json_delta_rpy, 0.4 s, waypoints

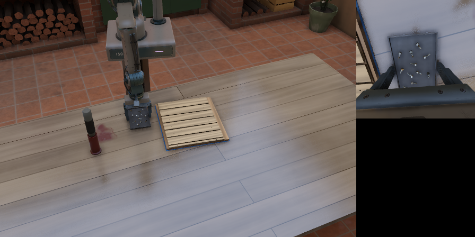R 461 8 15, 0 0 -100, 9 -100 0, 96. Base. Camera 1711 56 1097, -74 8 -66, 12 99 0

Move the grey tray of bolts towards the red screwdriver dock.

{"arm": {"position": {"x": 0.0, "y": -2.1, "z": -1.5}, "rotation": {"roll": -0.1, "pitch": -0.1, "yaw": -0.1}, "grip": 0.73}}
